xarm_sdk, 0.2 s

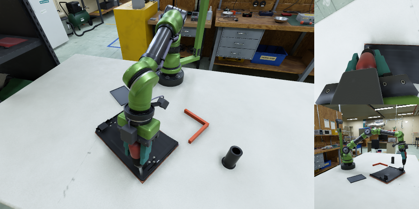R 463 -400 158, 14 -22 -97, -86 -50 -1, 41. Camera 678 -441 542, -65 33 -69, 47 88 -2
arm.set_servo_cartesian([462.9, -399.8, 158.2, -179.5, -15.0, -59.9])
arm.set_gripper_position(367)

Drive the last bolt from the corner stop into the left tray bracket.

arm.set_servo_cartesian([463.0, -399.9, 157.3, -179.8, -14.6, -59.8])
arm.set_gripper_position(277)
